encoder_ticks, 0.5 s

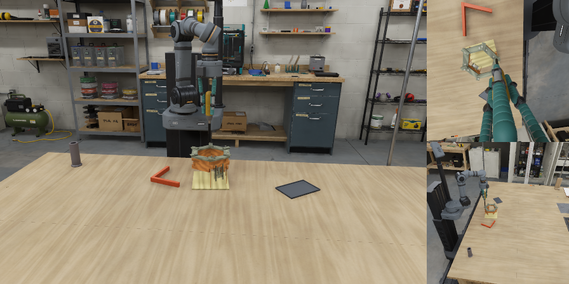R joints -13 -24 -8 108 -29 94 65, 405 175 283, 2 0 -100, -83 -56 -2, 30. Torso joints 679. Base. Camera 1675 315 595, -94 -9 -33, -10 100 0
1897,1778,1961,3278,1714,3121,2790,30,679,0,0,2048

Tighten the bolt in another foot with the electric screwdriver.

1897,1781,1965,3282,1719,3115,2794,20,679,0,0,2048
